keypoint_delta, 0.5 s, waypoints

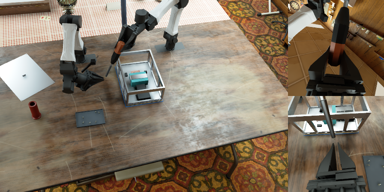R -121 1197 1066, 79 59 19, 33 -13 -94, 11. L -36 1017 1118, -53 -7 -85, 83 18 -53, 34. Camera 2071, 7 78 63, 100 -9 0

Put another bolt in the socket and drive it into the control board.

R492500476477523501486517506 L551454537480529512497541505
